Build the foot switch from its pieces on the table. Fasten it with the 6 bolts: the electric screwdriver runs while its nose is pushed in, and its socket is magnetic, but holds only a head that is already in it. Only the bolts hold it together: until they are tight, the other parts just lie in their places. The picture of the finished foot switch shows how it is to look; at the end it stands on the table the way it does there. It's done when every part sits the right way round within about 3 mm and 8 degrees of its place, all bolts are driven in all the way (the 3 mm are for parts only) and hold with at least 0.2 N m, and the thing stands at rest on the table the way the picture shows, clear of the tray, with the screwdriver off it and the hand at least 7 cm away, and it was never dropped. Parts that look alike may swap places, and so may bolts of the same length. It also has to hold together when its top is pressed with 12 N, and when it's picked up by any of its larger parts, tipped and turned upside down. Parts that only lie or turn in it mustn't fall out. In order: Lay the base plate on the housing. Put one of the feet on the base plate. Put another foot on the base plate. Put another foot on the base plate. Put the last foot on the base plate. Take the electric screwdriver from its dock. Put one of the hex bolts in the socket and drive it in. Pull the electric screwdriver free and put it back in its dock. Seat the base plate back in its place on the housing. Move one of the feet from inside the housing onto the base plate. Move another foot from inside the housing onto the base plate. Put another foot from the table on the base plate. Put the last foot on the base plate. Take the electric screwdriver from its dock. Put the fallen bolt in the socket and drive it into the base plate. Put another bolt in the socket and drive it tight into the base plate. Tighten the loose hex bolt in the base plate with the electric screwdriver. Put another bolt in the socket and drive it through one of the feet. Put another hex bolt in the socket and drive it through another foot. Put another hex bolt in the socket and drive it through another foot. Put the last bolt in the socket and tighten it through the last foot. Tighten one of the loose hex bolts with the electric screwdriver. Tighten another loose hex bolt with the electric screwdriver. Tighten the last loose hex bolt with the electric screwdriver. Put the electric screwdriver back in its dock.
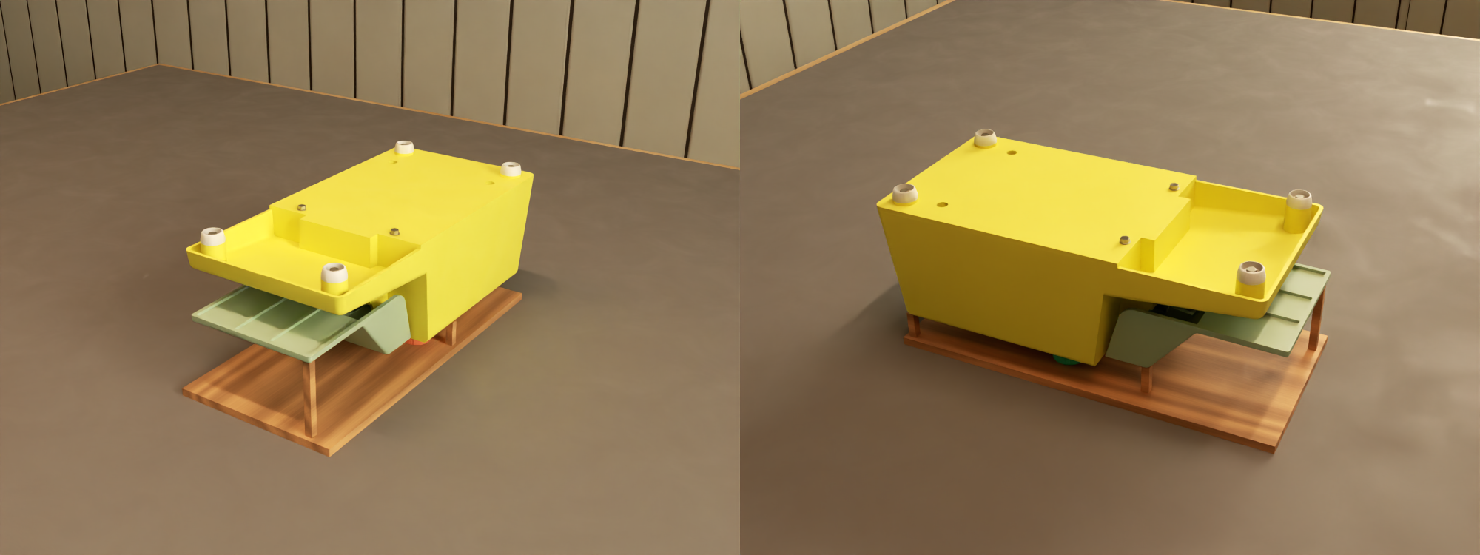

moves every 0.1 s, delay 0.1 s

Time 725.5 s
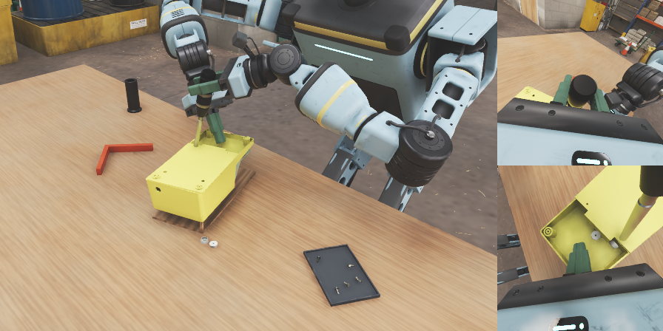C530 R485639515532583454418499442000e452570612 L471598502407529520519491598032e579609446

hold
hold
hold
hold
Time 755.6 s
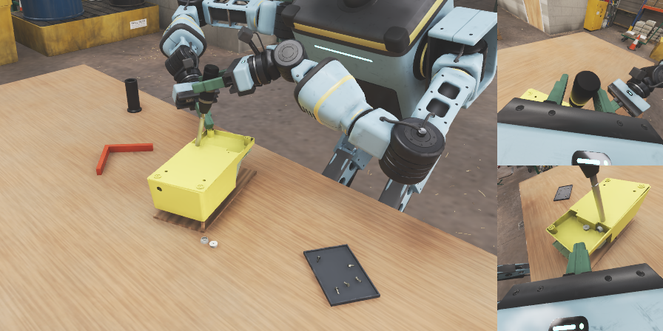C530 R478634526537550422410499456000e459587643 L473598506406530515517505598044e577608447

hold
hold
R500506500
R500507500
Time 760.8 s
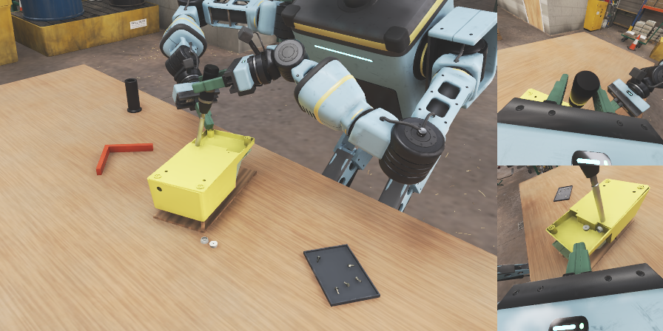C530 R478634526537550422410499456000e459587644 L473598507406530515517505598044e577608447

hold
hold
hold
hold
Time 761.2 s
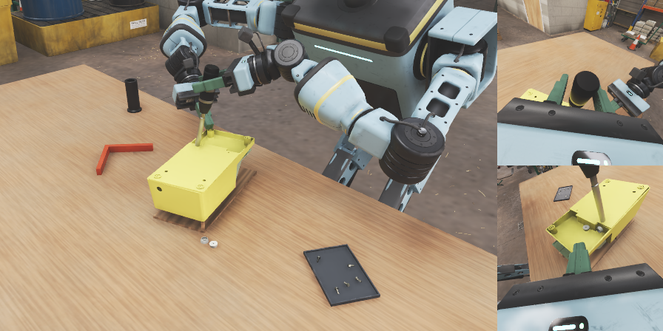C530 R478634526537550422410499456000e459587644 L473598507406530515517505598044e577608447

hold
hold
hold
hold
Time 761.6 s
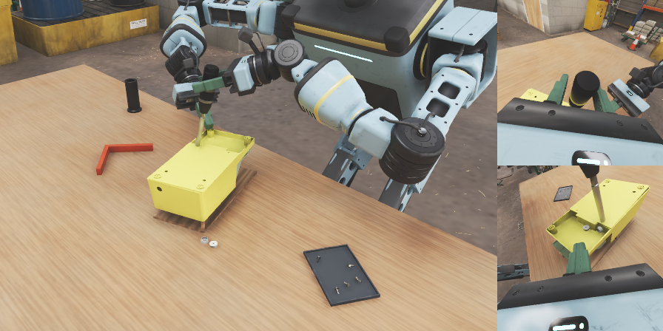C530 R478634526537550422410499456000e459587644 L473598507406530515517505598044e577608447

hold
hold
hold
hold
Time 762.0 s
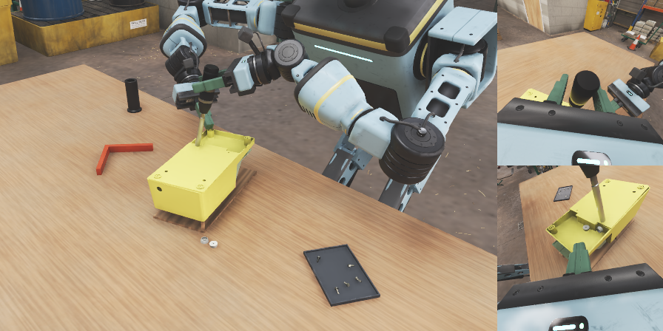C530 R478634526537550422410499456000e459587644 L473598507406530515517505598044e577608447

hold
hold
hold
hold
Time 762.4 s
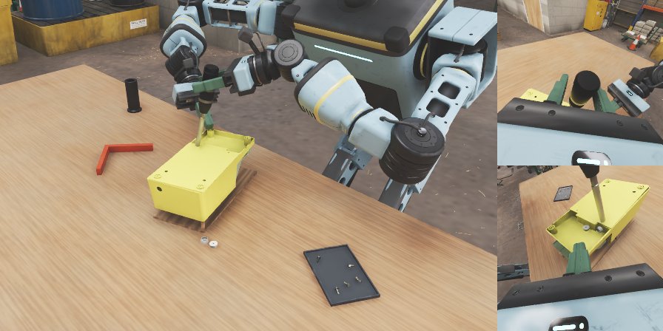C530 R478634526537550422410499456000e459587644 L473598507406530515517505598044e577608447

hold
hold
hold
hold
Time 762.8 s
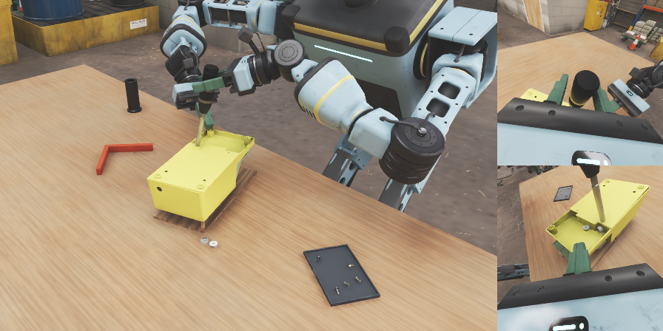C530 R478634526537550422410499456000e459587644 L473598507406530515517505598044e577608447

hold
hold
hold
hold
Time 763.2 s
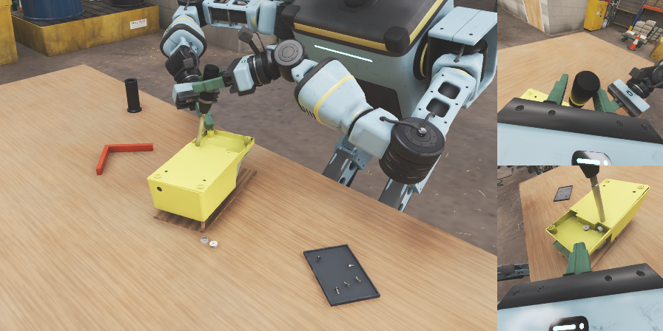C530 R478634526537550422410499456000e459587644 L473598507406530515517505598044e577608447

hold
hold
hold
hold
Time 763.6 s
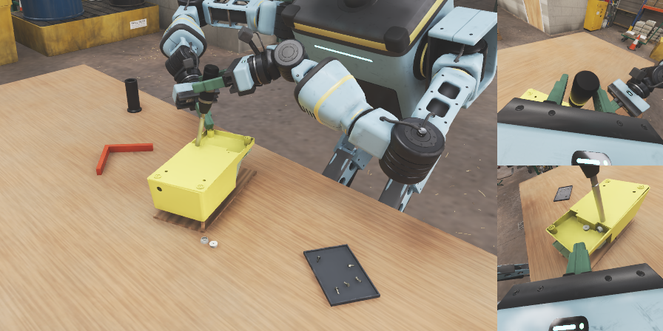C530 R478634526537550422410499456000e459587644 L473598507406530515517505598044e577608447

hold
hold
hold
hold
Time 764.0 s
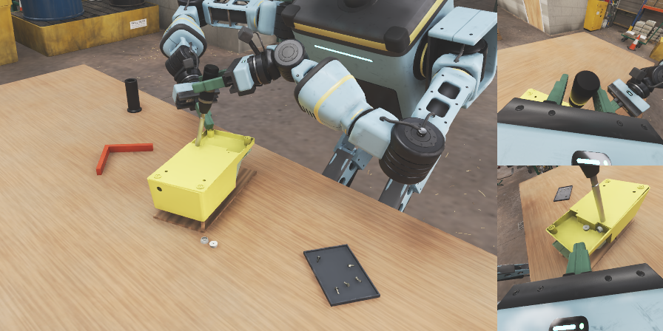C530 R478634526537550422410499456000e459587644 L473598507406530515517505598044e577608447

hold
hold
hold
hold
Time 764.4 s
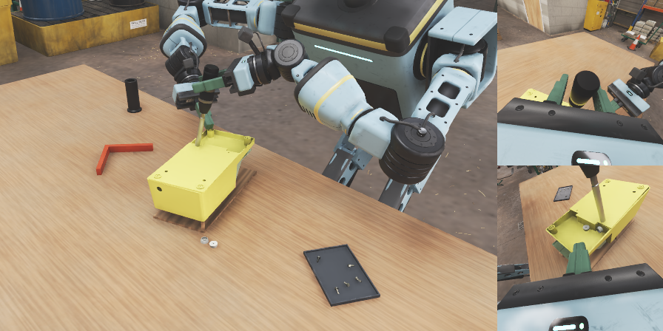C530 R478634526537550422410499456000e459587644 L473598507406530515517505598044e577608447

hold
hold
hold
hold
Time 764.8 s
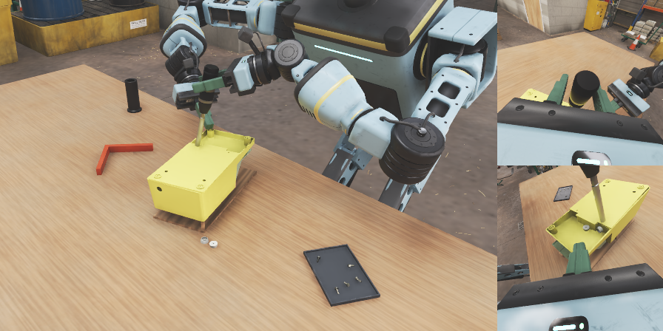C530 R478634526537550422410499456000e459587644 L473598507406530515517505598044e577608447

hold
hold
hold
hold
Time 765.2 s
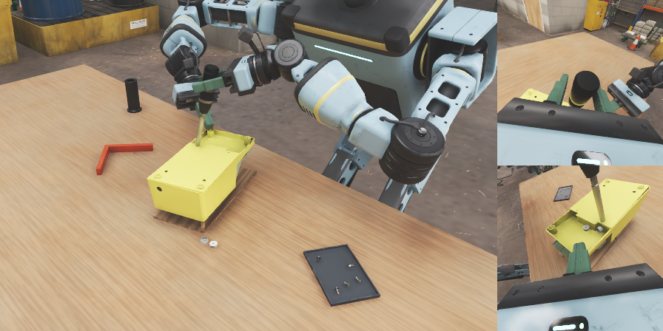C530 R478634526537550422410499456000e459587644 L473598507406530515517505598044e577608447

hold
hold
hold
hold
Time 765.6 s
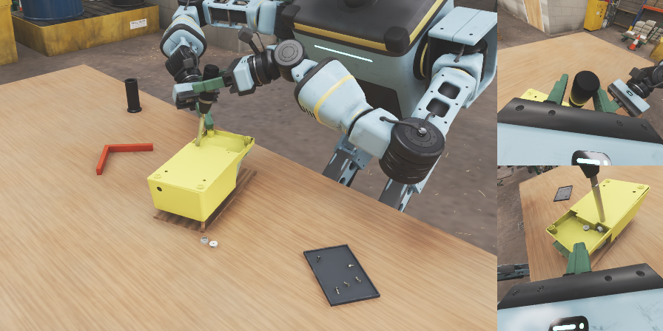C530 R478634526537550422410499456000e459587644 L473598507406530515517505598044e577608447

hold
hold
hold
hold
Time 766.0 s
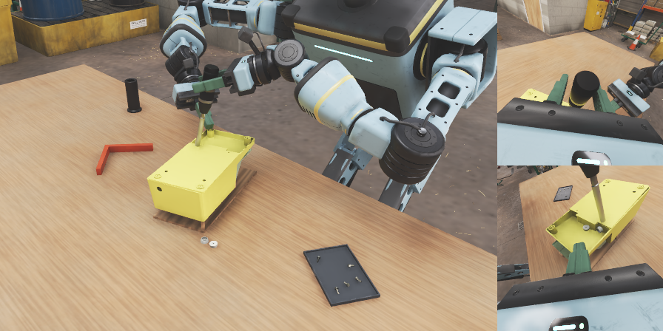C530 R478634526537550422410499456000e459587644 L473598507406530515517505598044e577608447

hold
hold
hold
hold
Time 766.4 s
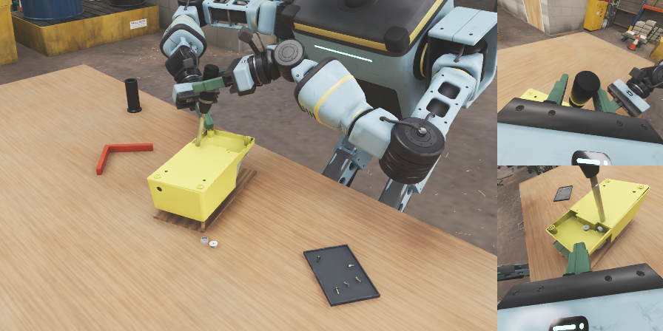C530 R478634526537550422410499456000e459587644 L473598507406530515517505598044e577608447

hold
hold
hold
hold
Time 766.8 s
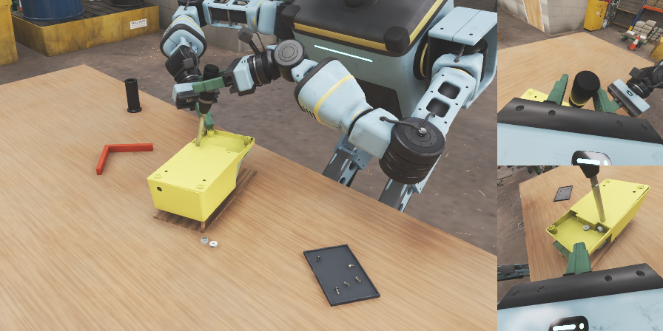C530 R478634526537550422410499456000e459587644 L473598507406530515517505598044e577608447

hold
hold
hold
hold
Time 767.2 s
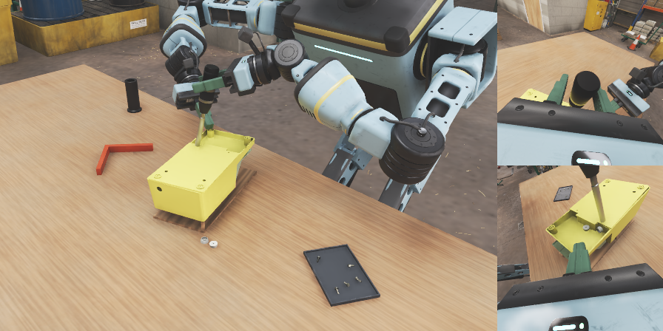C530 R478634526537550422410499456000e459587644 L473598507406530515517505598044e577608447

hold
hold
hold
hold
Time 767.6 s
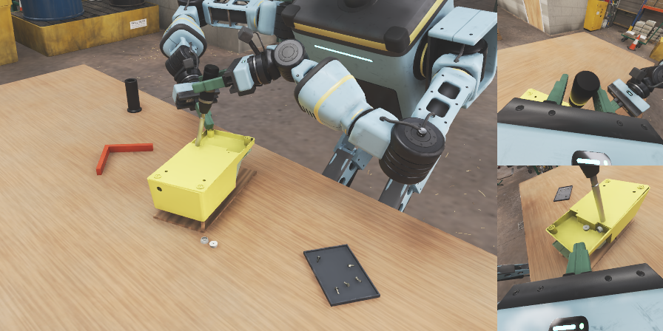C530 R478634526537550422410499456000e459587644 L473598507406530515517505598044e577608447

hold
hold
hold
hold
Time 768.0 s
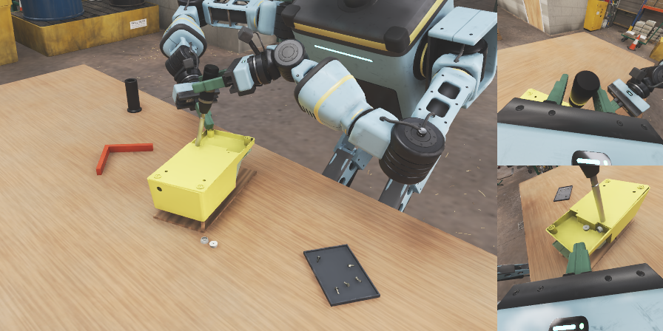C530 R478634526537550422410499456000e459587644 L473598507406530515517505598044e577608447

hold
hold
hold
hold
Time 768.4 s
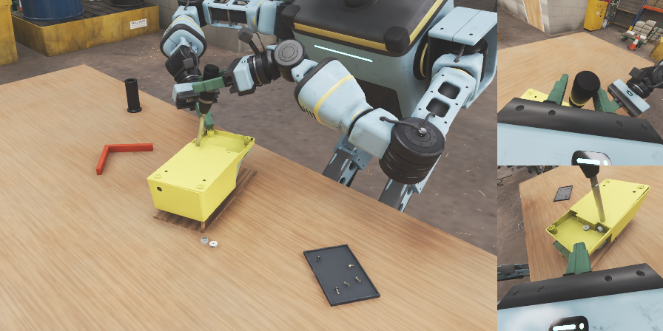C530 R478634526537550422410499456000e459587644 L473598507406530515517505598044e577608447

hold
hold
hold
hold
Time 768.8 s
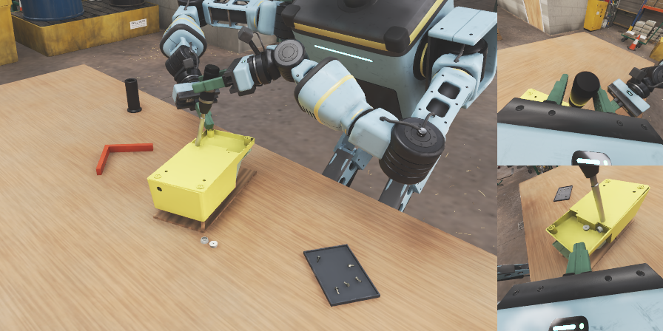C530 R478634526537550422410499456000e459587644 L473598507406530515517505598044e577608447

hold
hold
hold
hold
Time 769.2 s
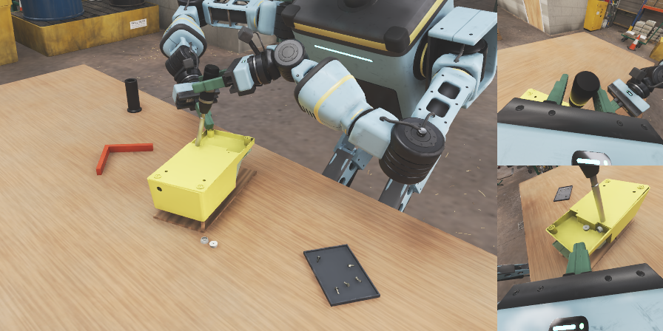C530 R478634526537550422410499456000e459587644 L473598507406530515517505598044e577608447

hold
L499500499501500500506
hold
hold
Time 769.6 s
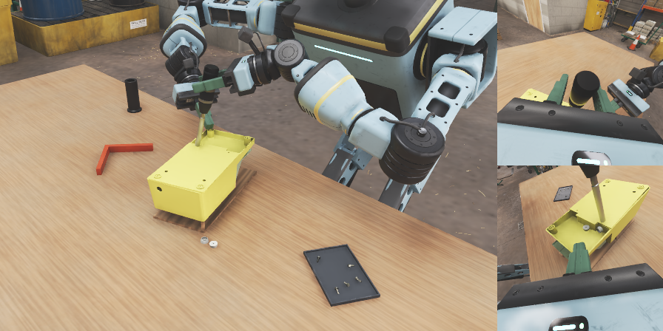C530 R478634526537550422410499456000e459587644 L473598507406530515517504598050e577608447

hold
L499501500
L499501501499502499500
L499502502497505499500
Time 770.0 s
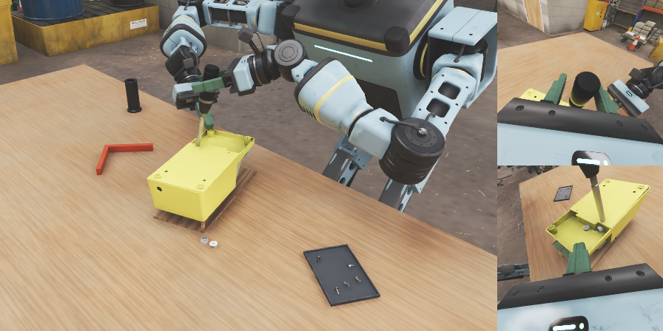C530 R478634526537550422410499456000e459587644 L473598506406530515517504598050e577608447

L499501502496508499500
L500502502497510499500
L500502501497508499500
L499502501498506499500
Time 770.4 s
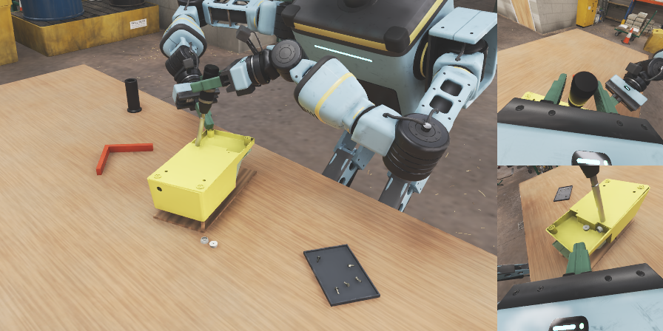C530 R478634526537550422410499456000e459587644 L473598508408532524528508596050e578605445

hold
L499501500500501500500
hold
L499500499500500500460
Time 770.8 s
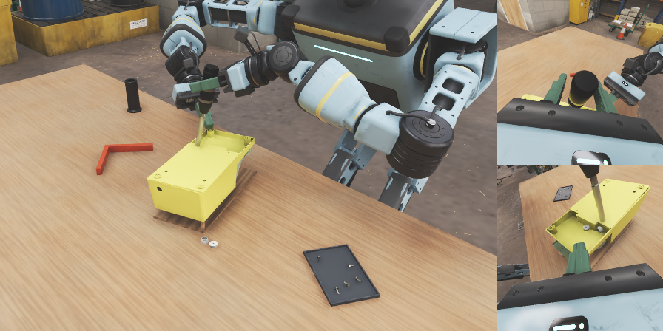C530 R478634526537550422410499456000e459587644 L473599508410533528533510594050e579603445

L499500499500500500460
L499500499500500500460
L499501499
hold
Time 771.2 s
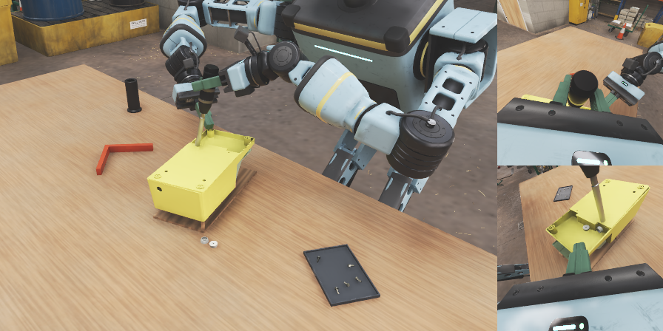C530 R478634526537550422410499456000e459587644 L473599508410533529533510594033e579603445

hold
hold
hold
hold
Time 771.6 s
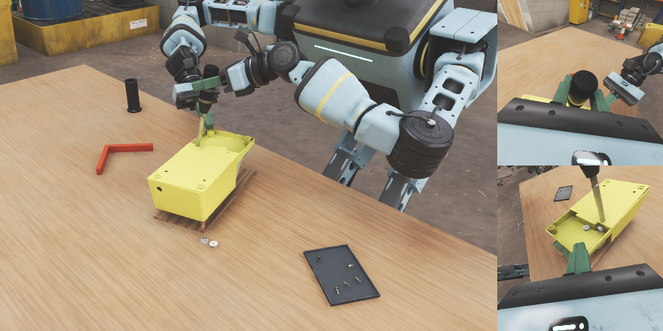C530 R478634526537550422410499456000e459587644 L473599508410533529533510594033e579604445

hold
hold
hold
hold
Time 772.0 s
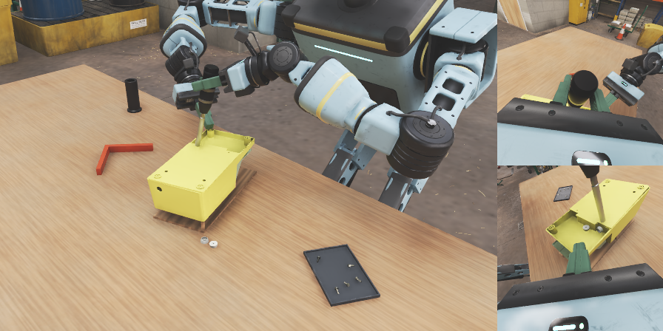C530 R478634526537550422410499456000e459587644 L473599508410533529533509594033e579604445

hold
hold
hold
hold
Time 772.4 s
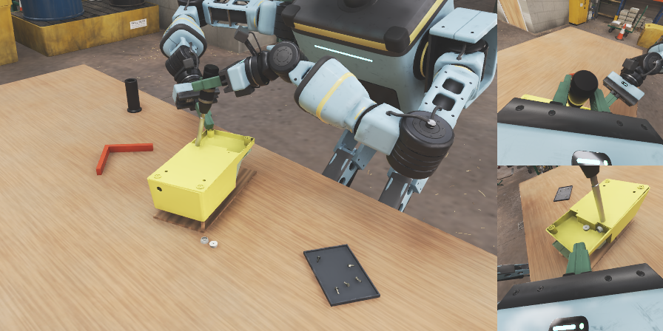C530 R478634526537550422410499456000e459587644 L473599508410533529533510594033e579604445

hold
hold
hold
hold
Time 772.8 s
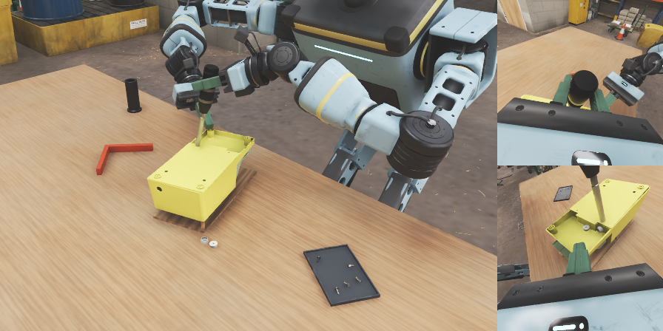C530 R478634526537550422410499456000e459587644 L473599508410533529533509594033e579604445

hold
hold
hold
hold
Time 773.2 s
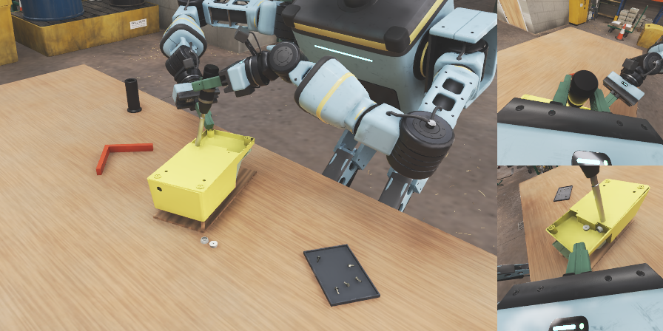C530 R478634526537550422410499456000e459587644 L473599508410533529533509594033e579604445

hold
hold
hold
hold
